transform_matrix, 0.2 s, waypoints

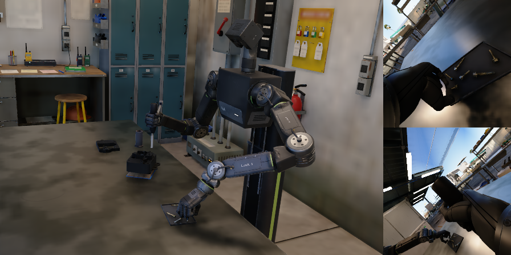R 428 -91 263, -25 96 7, 95 24 18, 0, tips 31 54 86, 16 29 61, 5 27 61, -7 23 58, -18 23 58. L 478 339 17, 0 0 -100, -100 3 0, 2, tips 15 -29 90, 16 -50 92, 5 -37 62, -8 -33 55, -18 -33 50. Base. Camera 1020 1390 699, -43 -86 -28, -90 43 6
right matrix: -0.156 0.954 -0.255 0.428 -0.117 0.238 0.964 -0.091 0.981 0.180 0.075 0.263; gripper: 0.000; thumb: 0.031 0.054 0.086; index: 0.016 0.029 0.061; middle: 0.005 0.027 0.061; ring: -0.007 0.023 0.058; little: -0.018 0.023 0.058
left matrix: -0.030 -1.000 -0.005 0.478 -1.000 0.030 -0.004 0.339 0.004 0.005 -1.000 0.017; gripper: 0.002; thumb: 0.015 -0.029 0.090; index: 0.016 -0.050 0.092; middle: 0.005 -0.037 0.062; ring: -0.008 -0.033 0.055; little: -0.018 -0.033 0.050
base: 0.000 0.000 0.000

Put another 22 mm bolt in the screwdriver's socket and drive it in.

right matrix: -0.158 0.954 -0.255 0.428 -0.113 0.239 0.964 -0.091 0.981 0.181 0.070 0.263; thumb: 0.028 0.063 0.080; index: 0.018 0.037 0.042; middle: 0.004 0.039 0.046; ring: -0.009 0.036 0.041; little: -0.019 0.034 0.038
left matrix: -0.013 -1.000 0.003 0.478 -1.000 0.013 0.004 0.339 -0.004 -0.003 -1.000 0.014; index: 0.015 -0.050 0.092; ring: -0.008 -0.034 0.055; little: -0.017 -0.033 0.049
